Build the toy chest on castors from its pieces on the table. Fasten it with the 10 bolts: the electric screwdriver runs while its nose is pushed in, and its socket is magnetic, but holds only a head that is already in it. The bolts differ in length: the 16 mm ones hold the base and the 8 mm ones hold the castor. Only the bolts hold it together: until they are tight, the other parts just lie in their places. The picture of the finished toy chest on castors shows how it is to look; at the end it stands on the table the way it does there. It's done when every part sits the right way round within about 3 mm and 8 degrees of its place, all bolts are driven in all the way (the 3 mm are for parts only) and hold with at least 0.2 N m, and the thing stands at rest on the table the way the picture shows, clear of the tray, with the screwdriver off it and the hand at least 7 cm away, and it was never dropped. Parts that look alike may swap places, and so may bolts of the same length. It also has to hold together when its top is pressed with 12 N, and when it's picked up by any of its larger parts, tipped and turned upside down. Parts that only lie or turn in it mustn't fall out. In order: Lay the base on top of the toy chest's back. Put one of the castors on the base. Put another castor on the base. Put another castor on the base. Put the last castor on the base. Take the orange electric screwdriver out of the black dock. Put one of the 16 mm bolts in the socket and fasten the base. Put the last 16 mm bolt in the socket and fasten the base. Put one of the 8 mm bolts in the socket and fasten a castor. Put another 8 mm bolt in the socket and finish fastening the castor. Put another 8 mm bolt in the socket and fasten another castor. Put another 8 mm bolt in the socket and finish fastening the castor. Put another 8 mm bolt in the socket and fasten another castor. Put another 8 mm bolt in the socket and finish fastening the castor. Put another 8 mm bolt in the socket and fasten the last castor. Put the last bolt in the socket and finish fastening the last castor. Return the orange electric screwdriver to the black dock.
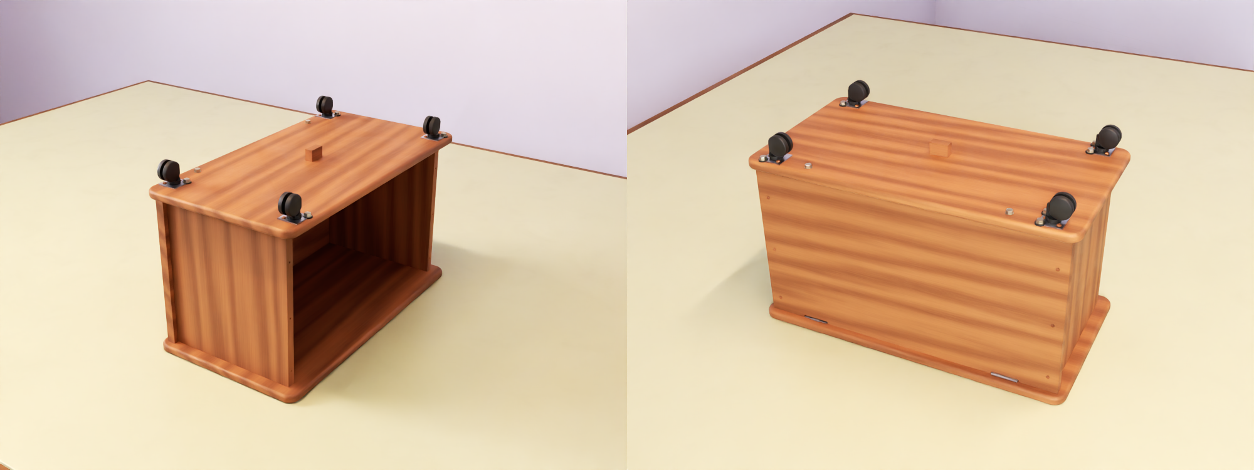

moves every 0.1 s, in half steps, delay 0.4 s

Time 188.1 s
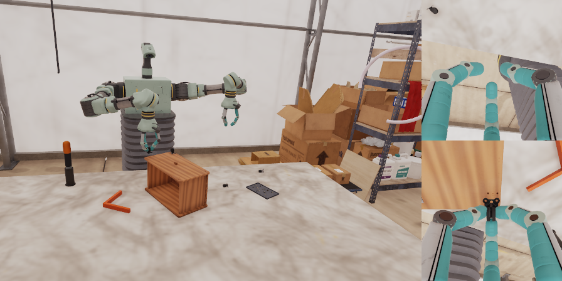C518 R433621569500600501402500482011t500485645i511506644m489506644e365576580 L531603638500600500445500417027t500522646i518489646m482489646e548559705

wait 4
Rt500503499i496498499m503498499
R496502502
R496508502i496498498
R494518502
R494524500
R494528500
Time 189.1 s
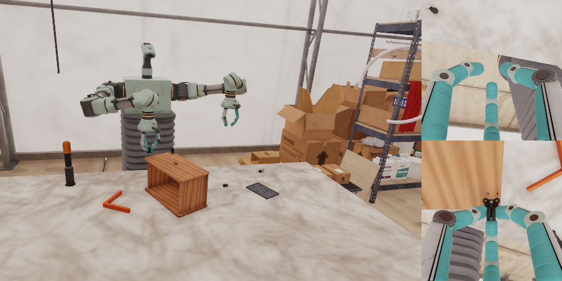C518 R433622569500600500402500482011t500485645i511506644m489506644e365577580 L531603638500600500445500417027t500522646i518489646m482489646e548559705

R494526500
R494520502500502500500
R496514502
R497508503
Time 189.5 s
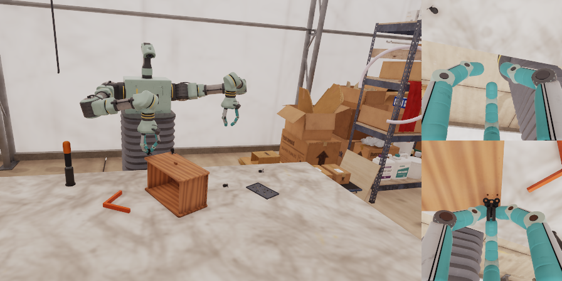C518 R433624569500600500402500481011t500485645i511507645m489506645e365578580 L531603638500600500445500417027t500522646i518489646m482489646e548559705

R499504503
R499502503
R498502501
hold
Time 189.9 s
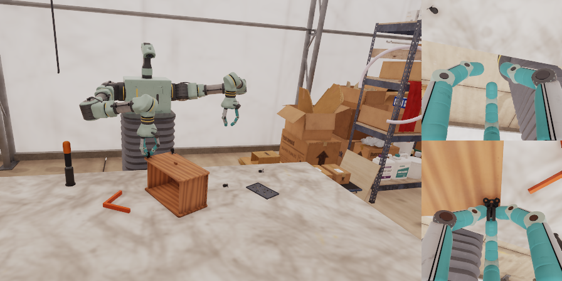C518 R433628569500600501402500482011t500485645i511507644m489506645e364581580 L531603638500600500445500417027t500522646i518489646m482489646e548559705

R496502502
hold
hold
hold
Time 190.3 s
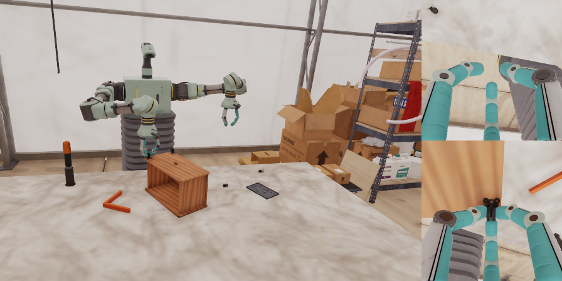C518 R433629569500600501402500482011t500485645i511507644m489506645e364581581 L531603638500600500445500417027t500522646i518489646m482489646e548559705

R498500501
hold
hold
hold
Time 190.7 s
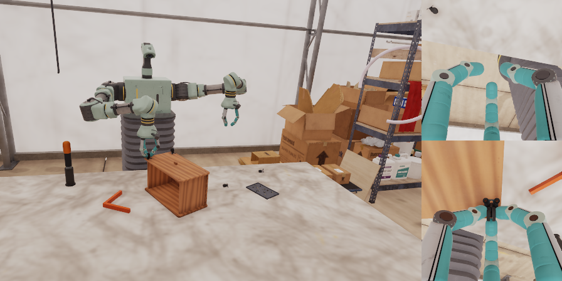C518 R433629569500600500402500482011t500485645i511507644m489506644e364582581 L531603638500600500445500417027t500522646i518489646m482489646e548559705

hold
Re494428496
hold
R496498502
Rt500503499i497498499m503498498
hold
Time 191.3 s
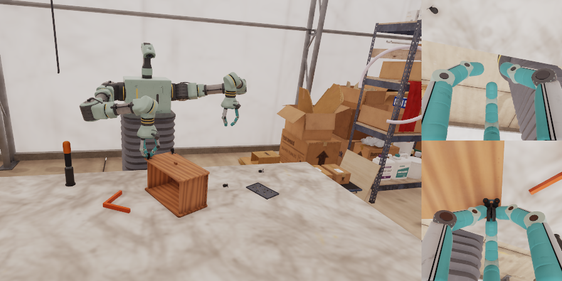C518 R433629569500600501402500482010t500485645i511507644m489506644e364582581 L531603638500600500445500417027t500522646i518489646m482489646e548559705

Rt500502499i498498499m502499499
Rt500501500i499500500m501500500
Rt500499500i501500500m499500500
Rt500498500i502501500m498501500
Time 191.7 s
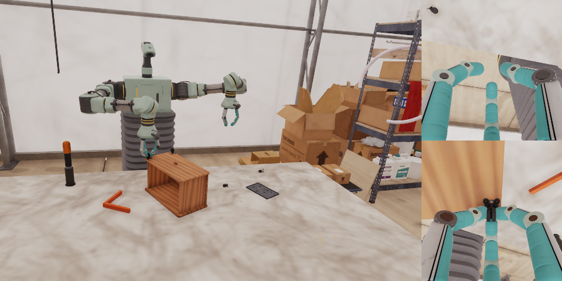C518 R433629569499600500402499482008t500487645i510506644m490505644e363573580 L531603639500600500445500417027t500522646i518489646m482489646e548558705

Rt500497500i502501500m498501500
Rm498501500
Ri502501500m497502501
Rt500498501i504502501m496503502
Rt500496501i506503502m494504502
R496492502t500495501i506503502
R497484503m496502501
R498470501
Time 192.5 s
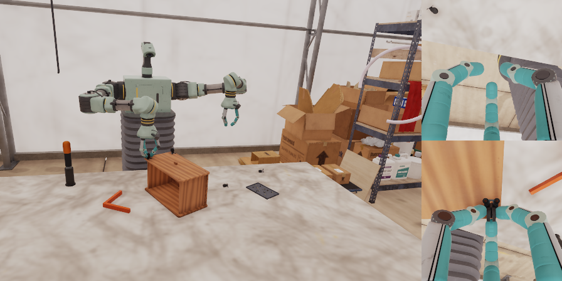C518 R433629569500600500402500482013t500483645i512507644m488506644e363572580 L531603638500600500445500417027t500522646i518489646m482489646e548558705

R499458503
R498456501m499501500
R499460503
hold
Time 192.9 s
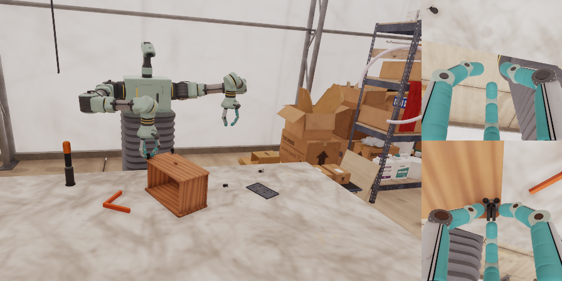C518 R433629569500600501402500482025t500479646i518510646m482510646e363572580 L531603638500600500445500417027t500522646i518489646m482489646e548558705

hold
R496492502
hold
hold
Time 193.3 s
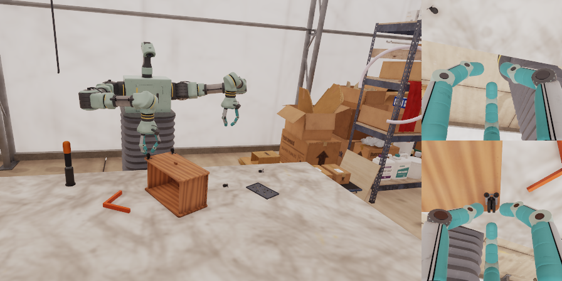C518 R433623569500600500402500482027t500478646i518511646m481511646e363568580 L531603638500600500445500417027t500522646i518489646m482489646e548558705

hold
hold
hold
hold
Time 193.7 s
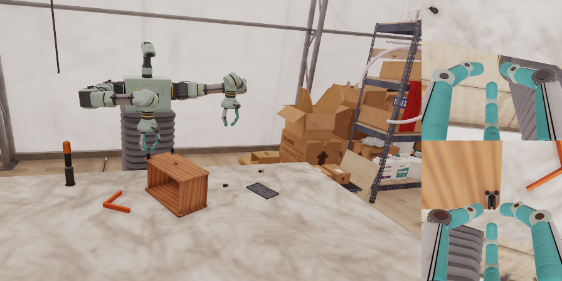C518 R433622569500600501402500482027t500478646i518511646m481511646e363567580 L531603638500600500445500417027t500522646i518489646m482489646e548558705

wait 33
R498494501
R498488501
R498482501
R498480501
R496480502
R496484502
R496488502
hold
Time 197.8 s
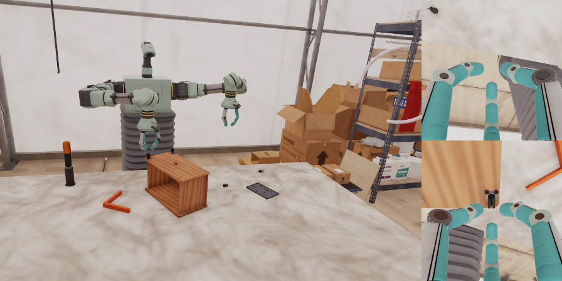C518 R433620569500600501402500482027t500478646i518511646m481511646e363566580 L531603638500600500445500417027t500522646i518489646m482489646e548558705

hold
hold
hold
hold
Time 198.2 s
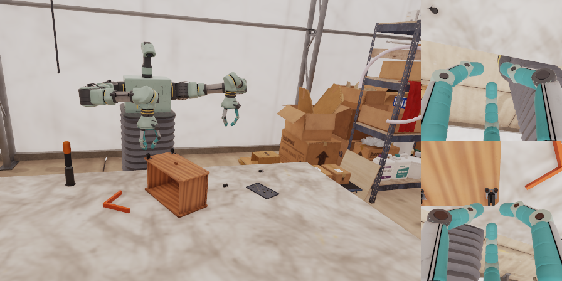C518 R433618569500600500402500482027t500478646i518511646m481511646e363565580 L531603638500600500445500417027t500522646i518489646m482489646e548558705

hold
B500500495
B500500483
B500500468
B500500453
B500499440
B500499430
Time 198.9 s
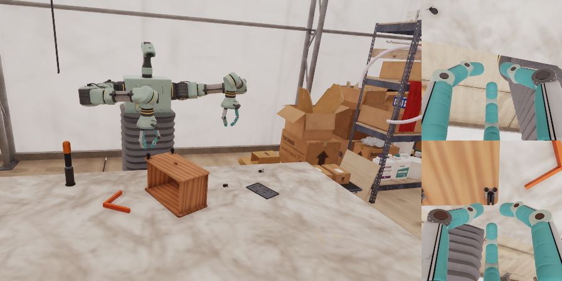C518 R432618569500600500401500483027t500478646i518511646m481511646e363564581 L531603637500600500444500417027t500522646i518489646m482489646e548558705

B501499424
B501500421
B500500422
B500500427
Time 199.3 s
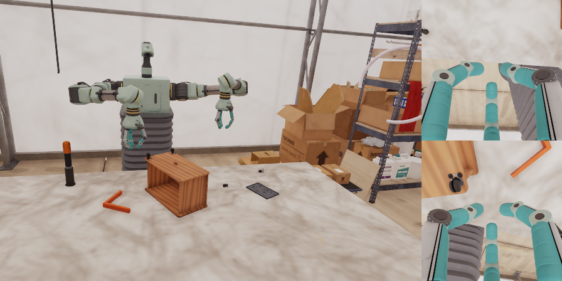C518 R413618566500600501400500497027t500478646i518511646m481511646e349564586 L521603620500600500433500426027t500522646i518489646m482489646e548558688

B500499435
B500499446
B500500460
B500500476
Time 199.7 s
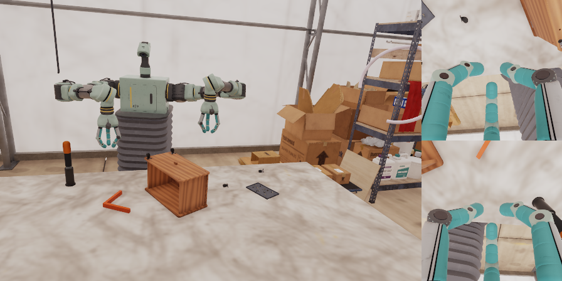C518 R384618567500600501402500518027t500478646i518511646m481511646e326564600 L501603597500600500419500442027t500522646i518489646m482489646e542558657

hold
hold
hold
hold
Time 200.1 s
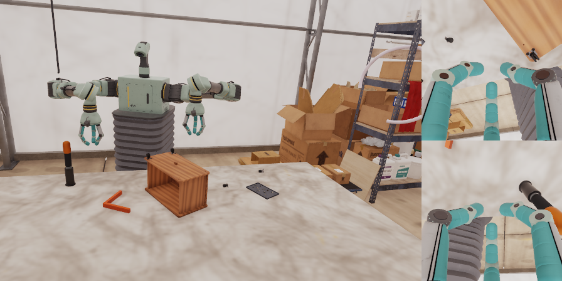C518 R366618571500600501405500532027t500478646i518511646m481511646e312564613 L485602584500600500412500453027t500522646i518489646m482489646e533558636

hold
hold
hold
hold
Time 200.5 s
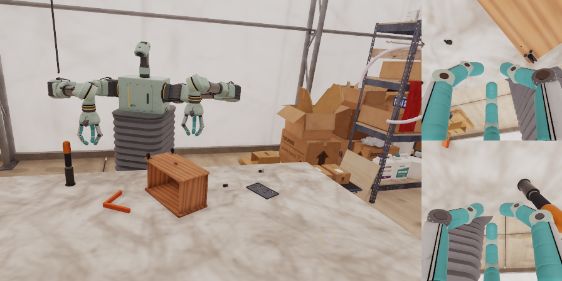C518 R365618571500600501405500532027t500478646i518511646m481511646e310564615 L485603584500600500411500454027t500522646i518489646m482489646e532558634

hold
hold
hold
hold
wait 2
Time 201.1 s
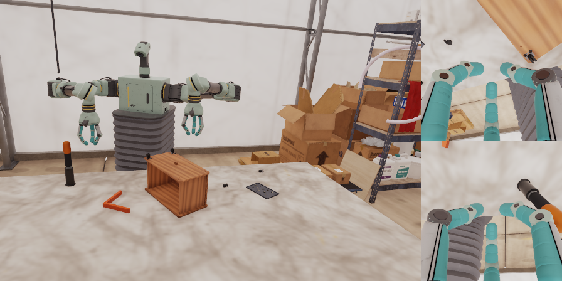C518 R365618571500600501405500533027t500478646i518511646m481511646e310564615 L485603584500600500411500454027t500522646i518489646m482489646e532558634

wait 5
L502500504
L509506505500504500500
L521520509500510500500i501499500m499500500
L539538510500520500500
L559558512500530500500
L580578514500538500500
L593594515498544501500t500501500i501500500m499499500
L601602519498548501500
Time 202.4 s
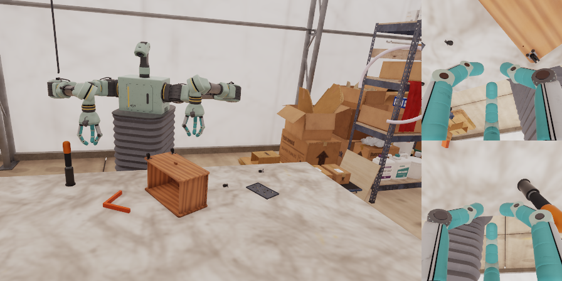C518 R365618571500600501405500532027t500478646i518511646m481511646e310564615 L487604584500600500410500456028t500522646i519489647m481489646e533559635

L603602518498550501500
L602598520499550498500
L602596522499550498500t500501500
L604598521499550498500
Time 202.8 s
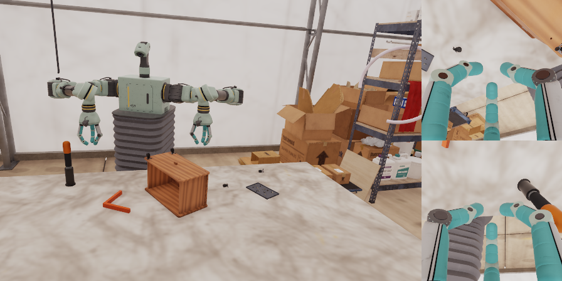C518 R365618571500600501405500532027t500478646i518511646m481511646e310564615 L498616586500600500403500474029t500522646i520489647m481489646e537564642

L604600521499548498500
L599594519498544501500
L588582519497540499500
L567562515498530501500
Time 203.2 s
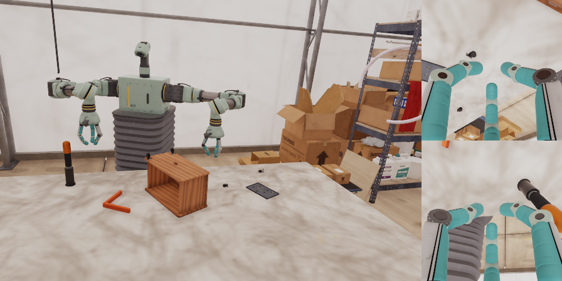C518 R365618571500600501405500532027t500478646i518511646m481511646e310564615 L514632588500600500400500500030t500523646i520489647m480488646e542570652

L547542513499522498500
L525522507
hold
hold
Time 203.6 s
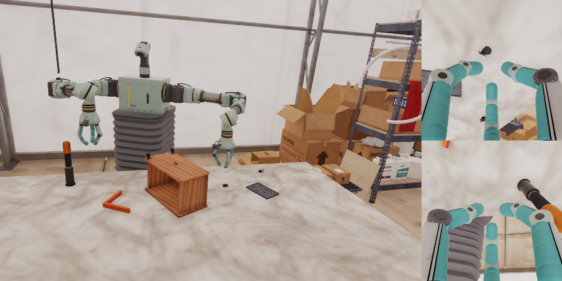C518 R365618571500600501405500532027t500478646i518511646m481511646e310564615 L529646591499600500403499523031t500524646i520489647m480488646e544573659

hold
hold
hold
hold
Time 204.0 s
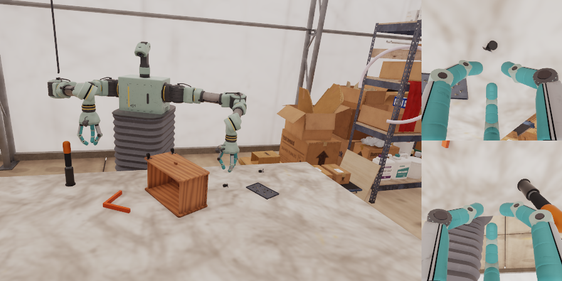C518 R365618571500600501405500532027t500478646i518511646m481511646e310564615 L533651592500600500405500530031t500524646i520489647m480488646e544574660

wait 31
L498498501
L494506500500492500500
L490518498500480500500
L483538496500460500500
L478556494500442500500
L475566493498430501500
L475568493498428501500
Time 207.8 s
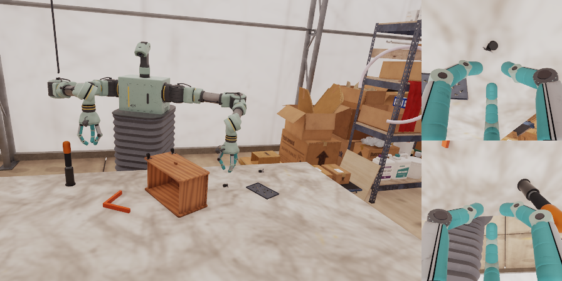C518 R365618571500600501405500532027t500478646i518511646m481511646e310564615 L533651592500600500404500529031t500524646i520489647m480488646e544574660

L478558494498440501500
L483542496500454500500
L488524498500472500500
hold
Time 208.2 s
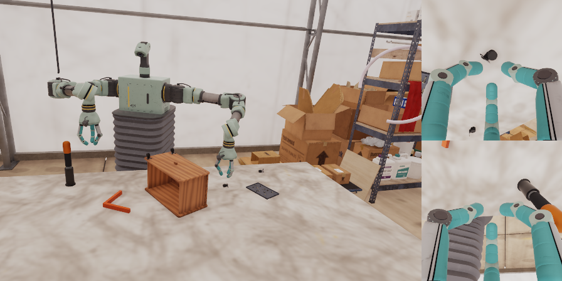C518 R365618571500600501405500532027t500478646i518511646m481511646e310564615 L530660591500600500400500501031t500524646i520489647m480488646e543575656

hold
hold
hold
hold
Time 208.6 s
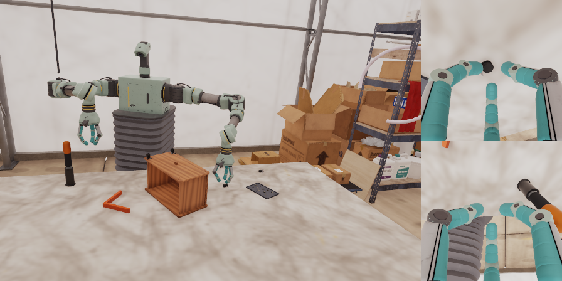C518 R365618571500600501405500532027t500478646i518511646m481511646e310564615 L528667590500600500403500477031t500524646i520489647m480488646e542576652

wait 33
L498500501
L498506501
L498516501
L498524501499498498500
L498528501
L498528501
L499524503
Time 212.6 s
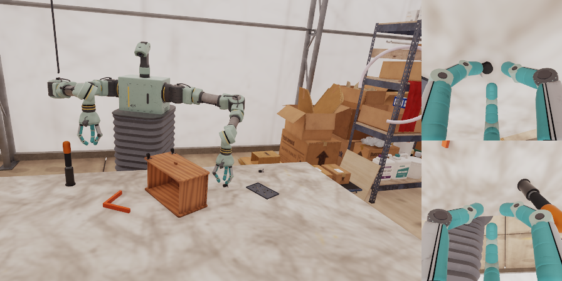C518 R365618571500600501405500532027t500478646i518511646m481511646e310564615 L528667589500600500403500475031t500524646i520489647m480488646e541576652

L497516503
L497508503
hold
hold
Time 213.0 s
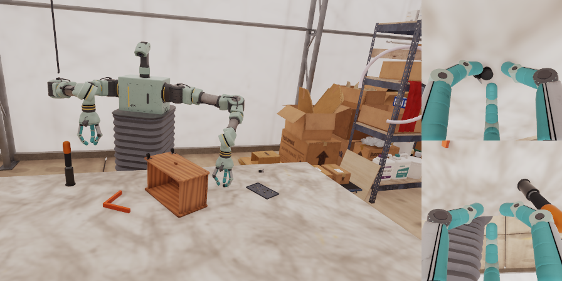C518 R365618571500600501405500532027t500478646i518511646m481511646e310564615 L528672589500600500403500475031t500524646i520489647m480488646e541577650

hold
Li501499500
hold
hold
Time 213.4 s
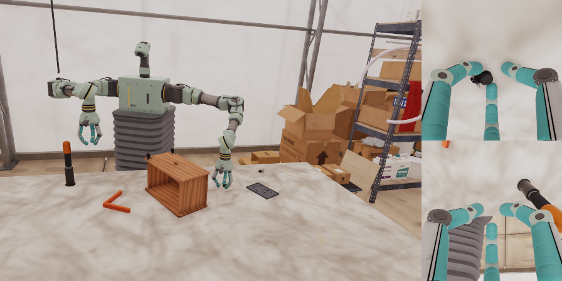C518 R365618571500600501405500532027t500478646i518511646m481511646e310564615 L528674589500600500403500474031t500524646i520489646m480488646e540578649

Lt500498500i499501500m501501500
Lt500498499i496502499m503502499
Lt500496499i494503498m505503498
Li495503498m505503498
hold
Lt500498500i496502499
Lt500499500
hold
Li497500499
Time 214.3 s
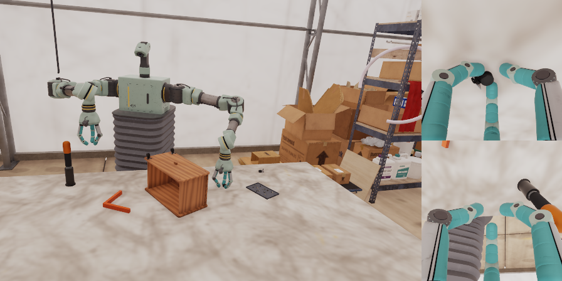C518 R365618571500600501405500532027t500478646i518511646m481511646e310564615 L528674589500600500403500475024t500520645i517490645m482491645e540578649

Li497501499
hold
hold
hold
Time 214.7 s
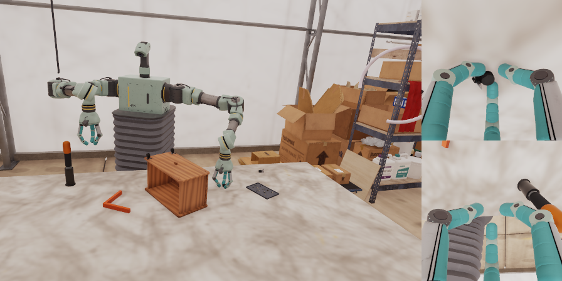C518 R365618571500600501405500532027t500478646i518511646m481511646e310564615 L528674589500600500403500475022t500519645i517491646m483491645e540578649

hold
hold
hold
hold
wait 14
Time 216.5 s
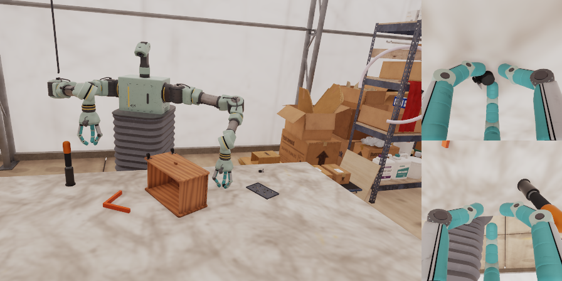C518 R365618571500600501405500532027t500478646i518511646m481511646e310564615 L528674589500600500403500475022t500519645i517492646m483491645e540578649

hold
hold
hold
hold
hold
hold
hold
hold
hold
hold
hold
hold
hold
hold
hold
hold
hold
hold
hold
hold
hold
hold
hold
hold
hold
hold
hold
Li497500499
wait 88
L499494503
L499490503
L499480503499500503500
L498470501495498504500
L495466498490494513500
L492468490481488523500
L488474481472482538500
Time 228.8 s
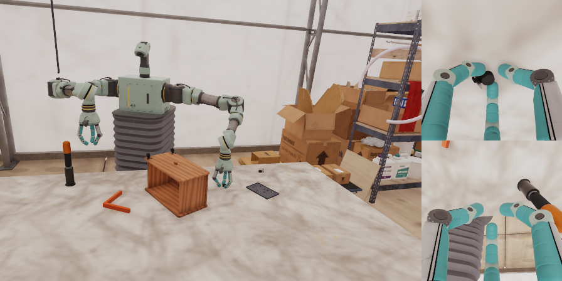C518 R365618571500600501405500532027t500478646i518511646m481511646e310564615 L528674589500600500403500475022t500519645i517491646m483491645e540578649

L486480471463476552500
L487486469460472560500
L489488468460472560500
L491490469463474557500
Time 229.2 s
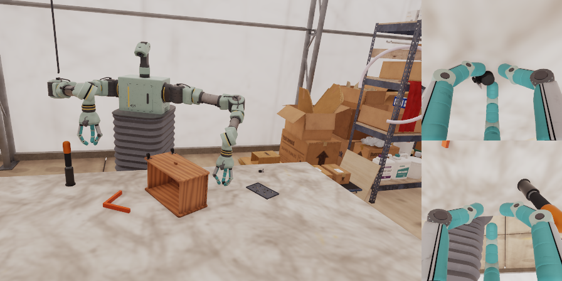C518 R365618571500600501405500532027t500478646i518511646m481511646e310564615 L527669588493600494404492472022t500519645i517491646m483491645e542577652

L493490473467476555500
L494492474470480554500
L494492474472480553500
L490494472471482555500
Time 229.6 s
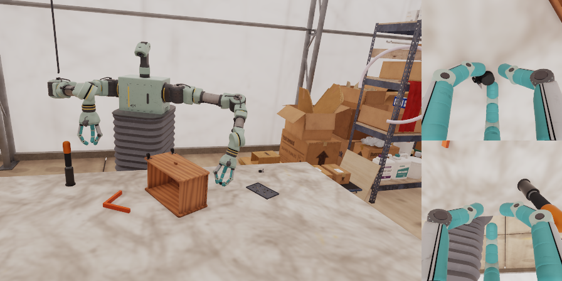C518 R365618571500600501405500532027t500478646i518511646m481511646e310564615 L524668583467591473416459465022t500519645i517491646m483491645e544576659

L489494468470480562500e483552459
L488498466470482562500
L491502469473484555500
L493506477480488541500
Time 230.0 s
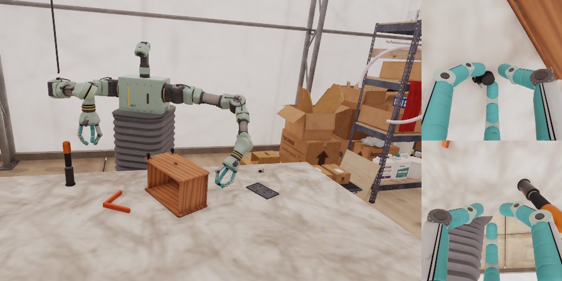C518 R365618571500600501405500532027t500478646i518511646m481511646e310564615 L522667579448573457435433464022t500519645i517491646m483491645e544578659

L494508485
L495508493
hold
hold
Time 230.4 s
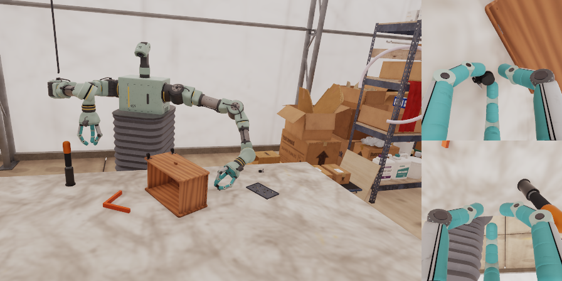C518 R365618571500600501405500532027t500478646i518511646m481511646e310565615 L520667574433548443462412471022t500519645i517491646m483492645e541585653

L499498503498500501500
hold
hold
hold
